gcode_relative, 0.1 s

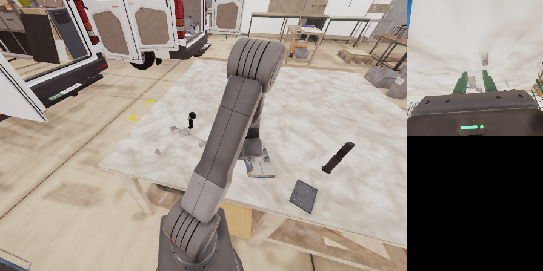R 425 -188 80, 49 37 -79, -61 79 -1, 34. Base. Camera -87 -12 735, 73 -10 -68, -13 -99 0

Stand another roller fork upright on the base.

G91 G1 X-0.2 Y9.1 Z-5.3 A1.3 B-2.0 C-2.4 S34.2
